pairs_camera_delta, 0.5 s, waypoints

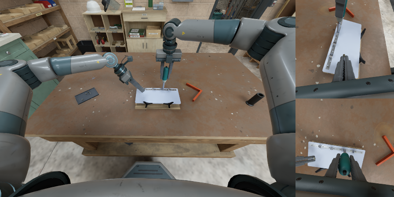R 109 -139 640, 1 64 77, 100 0 -1, 32. L -37 -57 662, 61 54 57, 26 54 -80, 3. Base. Camera 565, 0 -64 -77

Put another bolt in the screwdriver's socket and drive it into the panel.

R: position x=+0 y=+2 z=+4 rotation rx=-0.1 ry=-0.1 rz=+0.0 grip=-32 | L: position x=+85 y=+7 z=+14 rotation rx=+16.3 ry=+15.3 rz=+6.7 grip=-3 | base forward=+0 left=-1 turn_left=+0.0
